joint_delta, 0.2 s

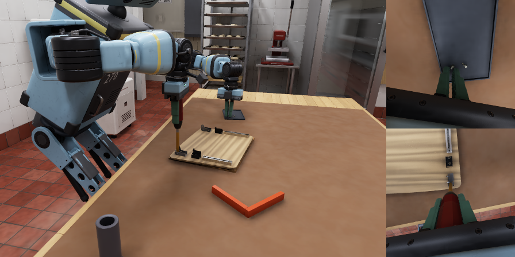R joints 124 55 -92 123 92 -90 69, 428 -235 140, 0 0 -100, -2 -100 0, 30. L joints 95 43 -73 91 77 -87 125, 546 243 19, -1 -9 -100, 98 -18 0, 7. Torso joints 365. Base. Camera 662 -1072 426, -20 92 -35, 98 22 2

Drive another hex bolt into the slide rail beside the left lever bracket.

R501500501500501499500470 L497499499498497503498501 B500500500
